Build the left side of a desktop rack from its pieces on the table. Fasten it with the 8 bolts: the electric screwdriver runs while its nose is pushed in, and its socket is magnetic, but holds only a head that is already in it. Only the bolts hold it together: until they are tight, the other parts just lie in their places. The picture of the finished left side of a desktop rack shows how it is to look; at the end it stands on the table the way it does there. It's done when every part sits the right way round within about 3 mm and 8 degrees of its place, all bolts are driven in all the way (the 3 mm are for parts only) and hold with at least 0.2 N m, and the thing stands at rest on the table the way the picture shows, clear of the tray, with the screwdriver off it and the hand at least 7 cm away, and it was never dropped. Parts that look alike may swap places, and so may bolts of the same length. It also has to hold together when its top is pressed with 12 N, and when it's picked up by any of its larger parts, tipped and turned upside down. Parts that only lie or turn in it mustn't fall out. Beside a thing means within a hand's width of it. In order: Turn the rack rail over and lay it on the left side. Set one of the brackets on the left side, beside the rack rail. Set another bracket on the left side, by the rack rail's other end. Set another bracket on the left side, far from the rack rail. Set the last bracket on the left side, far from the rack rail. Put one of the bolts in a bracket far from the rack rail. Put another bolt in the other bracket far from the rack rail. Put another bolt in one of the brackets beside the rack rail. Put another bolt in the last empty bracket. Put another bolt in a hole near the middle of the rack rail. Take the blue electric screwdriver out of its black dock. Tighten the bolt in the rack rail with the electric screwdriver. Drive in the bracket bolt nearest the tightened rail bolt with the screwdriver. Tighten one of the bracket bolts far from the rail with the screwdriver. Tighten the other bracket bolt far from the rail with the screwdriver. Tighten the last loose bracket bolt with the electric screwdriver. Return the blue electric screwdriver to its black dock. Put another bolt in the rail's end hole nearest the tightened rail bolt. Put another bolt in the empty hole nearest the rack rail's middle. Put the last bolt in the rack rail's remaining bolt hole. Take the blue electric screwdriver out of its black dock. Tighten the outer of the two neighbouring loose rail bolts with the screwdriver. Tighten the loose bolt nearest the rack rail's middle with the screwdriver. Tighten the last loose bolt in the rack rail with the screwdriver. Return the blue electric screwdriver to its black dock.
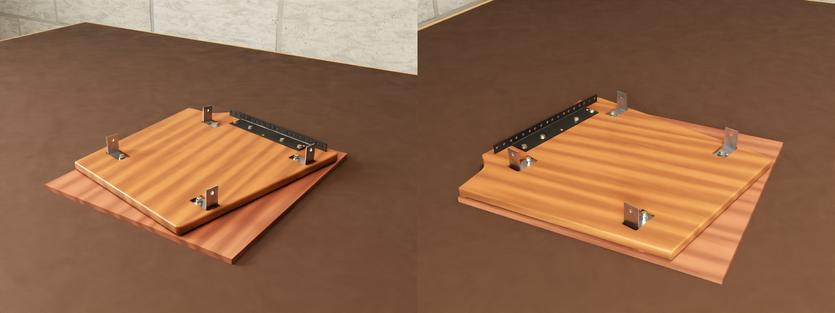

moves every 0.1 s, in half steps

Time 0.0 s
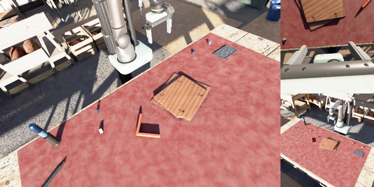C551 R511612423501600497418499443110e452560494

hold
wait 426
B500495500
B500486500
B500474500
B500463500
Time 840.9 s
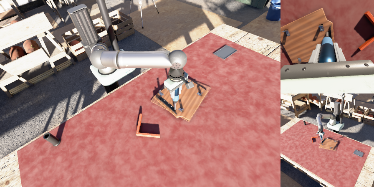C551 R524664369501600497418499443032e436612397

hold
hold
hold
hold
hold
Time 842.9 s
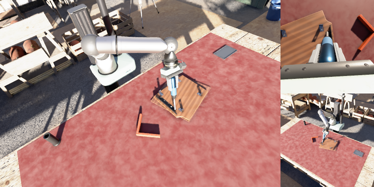C551 R522666382505592460418481446032e429597405

R499508520484500498500
R498492518490500499500
R500472516496502500500
R499450508501510496500e495484511
R498444500507520491500
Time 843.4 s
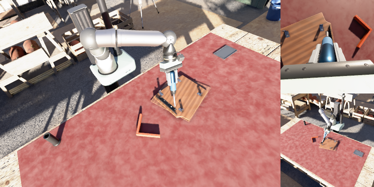C551 R522659385504589455414480452032e429592409

R495462491512536484500
R497486488516550480500
R494498485516556480500e497508492
R494500485516558482500
R494500487518558482500
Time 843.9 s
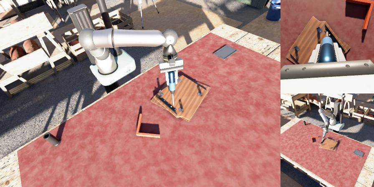C551 R520656381501595468400501498032e428592409

R494498487518558484500
R494498483516560486500e503508494
R496498484517560488500
R494500485517560490500
R492498487515560492500e505508493
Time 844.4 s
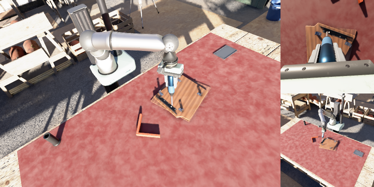C551 R517656377499599484416508554032e428593408

R494498487515560494500
R496498486516558496500
R497498488514552498500
R495500489512544499500
R495498493508532499500
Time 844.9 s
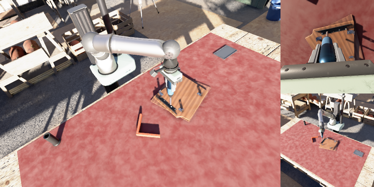C551 R515657375498600499452500588032e431595407

R498498496504518500500e501506494
R500500500502508500500
R498504498500504500500
hold
R500498500500500500500
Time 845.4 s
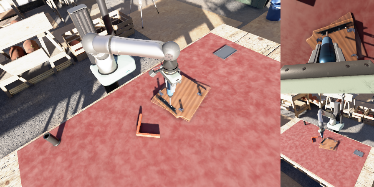C551 R515657374498600500458499591032e430596406

hold
hold
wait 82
R497502492508500497500
R494504483513500494500
R495508476517500494500
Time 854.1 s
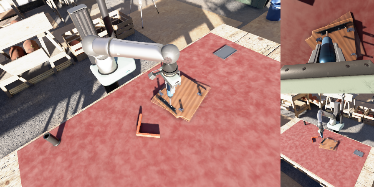C551 R514658373500600505458495591032e430598404

R497508478519500494500
R495510476521500493500
R491510475519500494500
R491512479517500494500
R494510483513500494500
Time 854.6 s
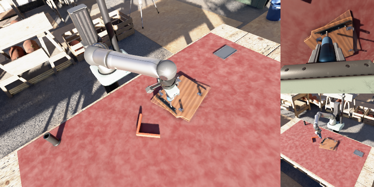C551 R513661367506597524457481588032e430607398

R497508488
R500506498502500500500
hold
hold
hold
R500498500
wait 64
R500500500
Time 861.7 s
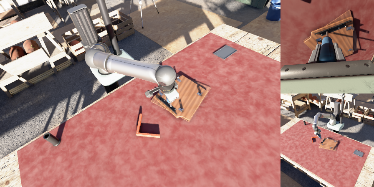C551 R512663365507596527457479588032e430610396

R502502502
hold
R500502502
R498502502
R500502502
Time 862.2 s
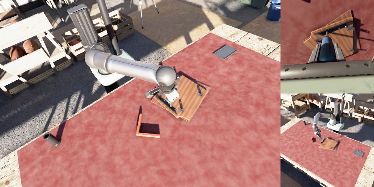C551 R513664366507596526457479588032e430610396

hold
R500502500
R500502498
R500502496
hold
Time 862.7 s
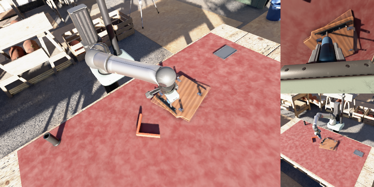C551 R513664365507596527457479588032e430610396

R497504492504500500500
R494506487510500497500
R494508483514500496500
R494508485512500497500
R494506487512500497500
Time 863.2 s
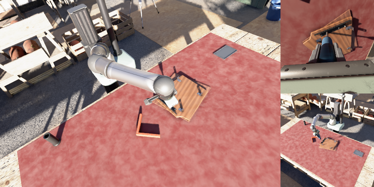C551 R511666362510592537456470585032e432615394

R494508485511500495500
R496508486512500497500
R496508486512500497500
R497508488510500497500
R497506492508500497500
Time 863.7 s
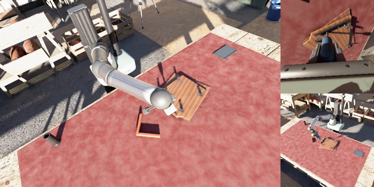C551 R510668359514587548455463581032e434623392

R499504494504500500500
R500502496502500500500
R502500498
R502500500
R505492507492500503500e490488501
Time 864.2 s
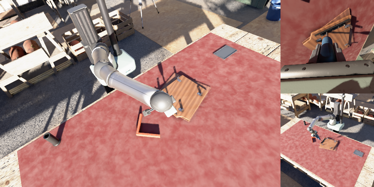C551 R510668358514586549455462580032e436625391

R506486515483500506500
R507484521479500507500
R507486525479500507500
R507488525477500507500
R507488525477500507500
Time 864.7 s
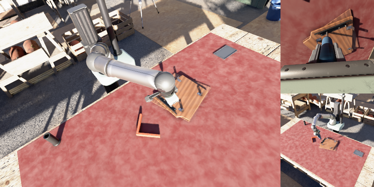C551 R512665365508595530457476587032e431613394

R509490525477500509500
R511492525477500509500
R509494525477500509500
R507498527479500507500
R510498529479500507500e503470524
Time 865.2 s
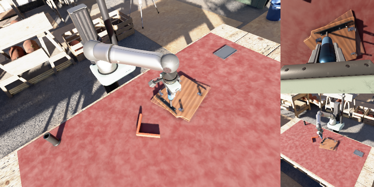C551 R515663372501600510458492590032e430602401

R512498531477500509500
R509500523485500506500
R503502510494500503500
hold
R500504500
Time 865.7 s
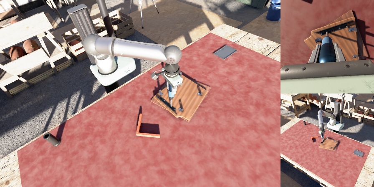C551 R516663376497600500458499591032e432597405

R500504500
hold
hold
hold
hold
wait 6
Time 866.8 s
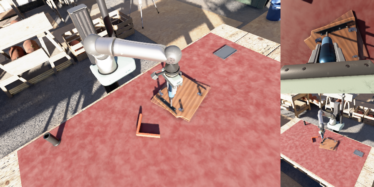C551 R516663376497600500458499591032e432597405

hold
hold
hold
hold
hold
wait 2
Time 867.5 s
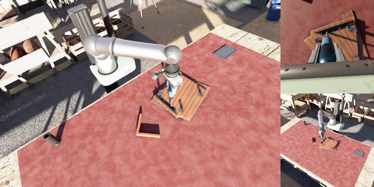C551 R516663376497600500458499591032e432597405

hold
hold
hold
hold
hold
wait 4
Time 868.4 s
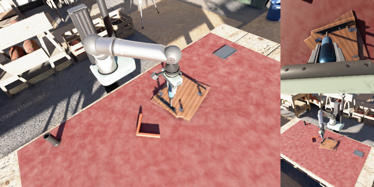C551 R516663376497600500458499591032e432597405

hold
hold
hold
hold
hold
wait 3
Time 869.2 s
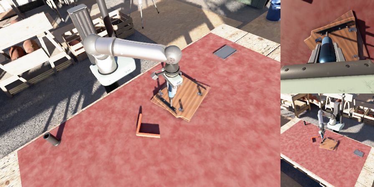C551 R516663376497600500458499591032e432597405

hold
hold
hold
hold
hold
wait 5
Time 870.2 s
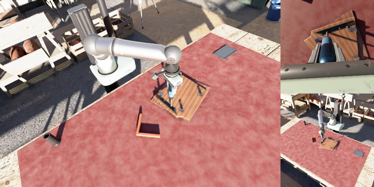C551 R516663376497600500458499591032e432597405

hold
hold
hold
hold
hold
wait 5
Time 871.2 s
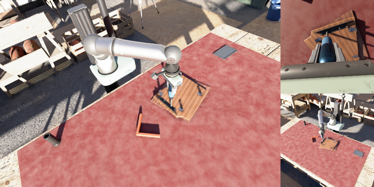C551 R516663376497600500458499591032e432597405

hold
hold
hold
hold
hold
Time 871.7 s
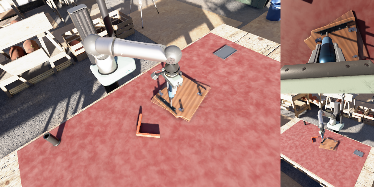C551 R516663376497600500458499591032e432597405

hold
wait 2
R500504500
R500506500
hold
R500506500
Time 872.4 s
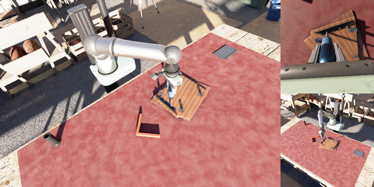C551 R516663376497600500458499591032e432597405

hold
R500508500
R500510500
hold
hold
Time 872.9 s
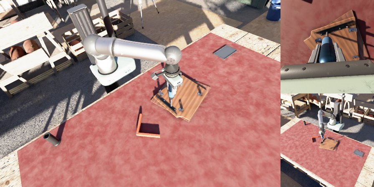C551 R516664376497600500458499591032e432598405

R498508500
hold
hold
hold
hold
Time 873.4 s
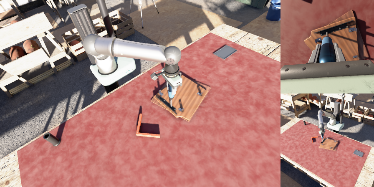C551 R516664376498600500458499591032e432597405

hold
hold
R500508500
hold
R500508500
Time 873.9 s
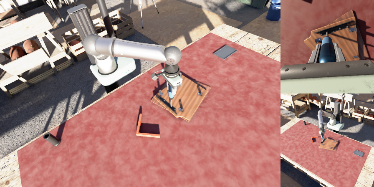C551 R516664376497600500458499591032e432598405

hold
hold
R500508500
hold
R498508502
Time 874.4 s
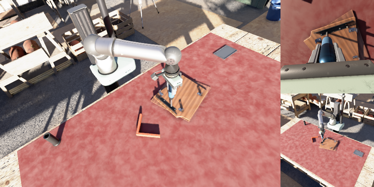C551 R516664376497600500458499591032e432598405

hold
R498508500
hold
hold
hold
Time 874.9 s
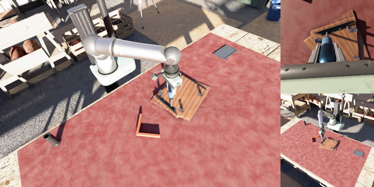C551 R516664376498600500458499591032e432597405

hold
hold
R500508498
hold
hold
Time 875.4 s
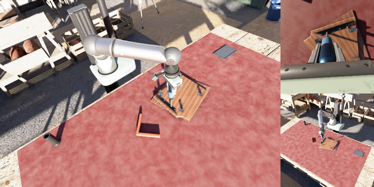C551 R516664375497600500458499591032e432598405

hold
hold
hold
hold
hold
hold
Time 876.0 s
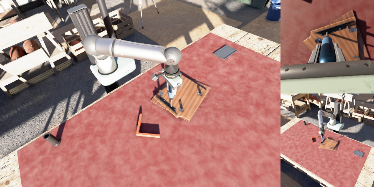C551 R516664376497600500458499591032e432598405

hold
hold
hold
hold
hold
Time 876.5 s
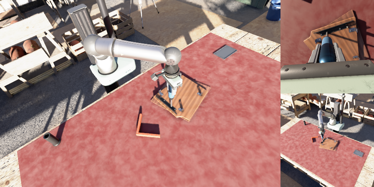C551 R516664376497600500458499591032e432598405

hold
hold
hold
hold
hold
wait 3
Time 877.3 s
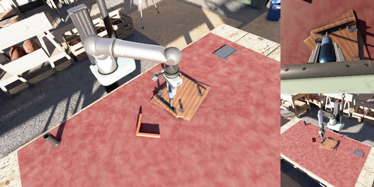C551 R516664376497600500458499591032e432598405

hold
hold
hold
hold
hold
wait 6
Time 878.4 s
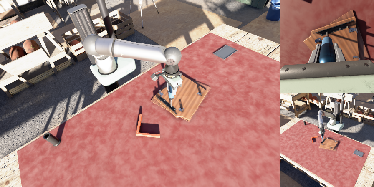C551 R516664376497600500458499591032e432598405

hold
hold
hold
hold
hold
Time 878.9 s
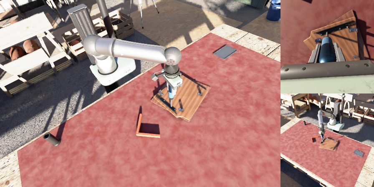C551 R516664376497600500458499591032e432598405

hold
hold
hold
hold
hold
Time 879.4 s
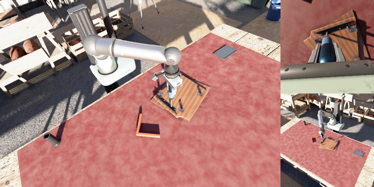C551 R516664376497600500458499591032e432598405

hold
hold
hold
hold
hold
hold
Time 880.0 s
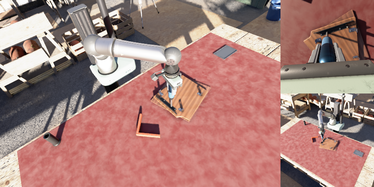C551 R516664376497600500458499591032e432598405

hold
hold
hold
hold
hold
hold
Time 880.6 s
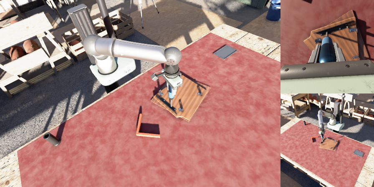C551 R516664376497600500458499591032e432598405

hold
hold
hold
hold
hold
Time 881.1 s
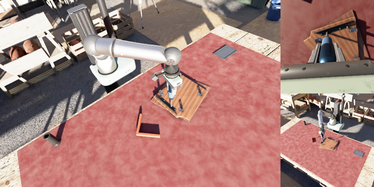C551 R516664376497600500458499591032e432598405

hold
hold
hold
hold
hold
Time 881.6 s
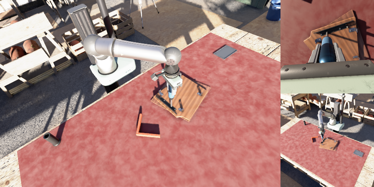C551 R516664376497600500458499591032e432598405

hold
hold
hold
hold
hold
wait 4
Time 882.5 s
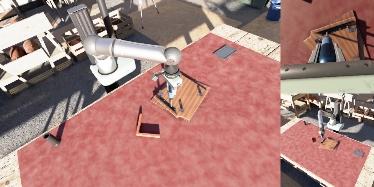C551 R516664376497600500458499591032e432598405

hold
hold
hold
hold
hold
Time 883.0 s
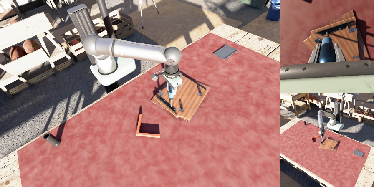C551 R516664376497600500458499591032e432598405

hold
hold
hold
hold
hold
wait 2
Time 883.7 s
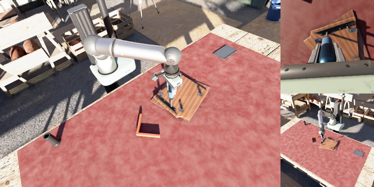C551 R516664376497600500458499591032e432598405

hold
hold
hold
hold
hold
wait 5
